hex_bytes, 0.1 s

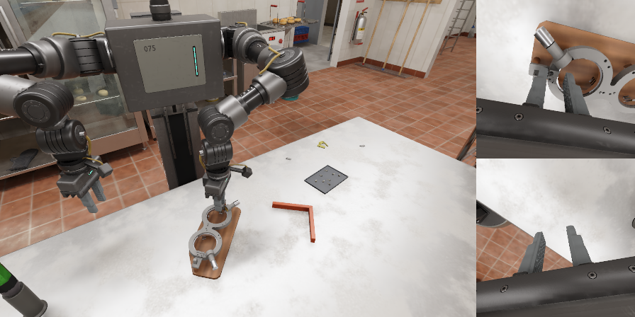R -389 490 475, 1 100 0, -9 0 -100, 32. L -68 588 558, -2 100 0, -25 -1 -97, 24. Base. Camera 642, -1 59 81, 100 2 0

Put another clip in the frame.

800800800800800800B608008047D7800800800C7F800800800
